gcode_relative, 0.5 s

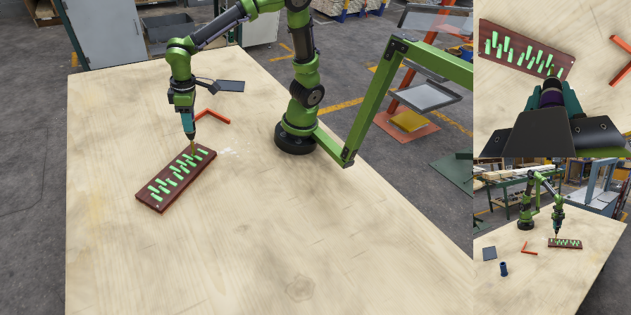R 392 -48 933, 1 0 -100, -40 -92 0, 37. Camera 520 583 1430, -29 -63 -72, -91 41 1

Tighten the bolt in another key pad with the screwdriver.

G91 G1 X0.2 Y0.1 Z-1.3 A0.0 B0.0 C0.0 S26.6
